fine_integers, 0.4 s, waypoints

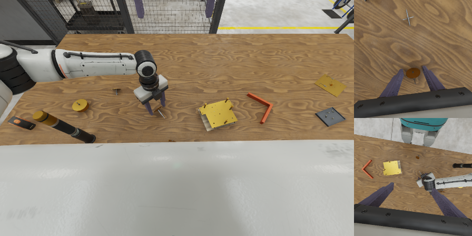R 440 -2 427, 0 0 -100, 0 100 0, 128. L 453 93 28, 0 0 -100, 65 -76 0, 65. Base. Head -1 63. Camera 133 -1 544, 45 -1 -89, -2 -100 0
44050,-204,42713,-48,-31396,28,12800,45266,9289,2826,-29454,-10847,-14,6465,0,0,0,-175,10990

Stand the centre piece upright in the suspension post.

44052,-208,42710,-48,-31395,27,12800,45280,9296,2802,-29529,-10879,32,2465,-3,0,2,-175,10989
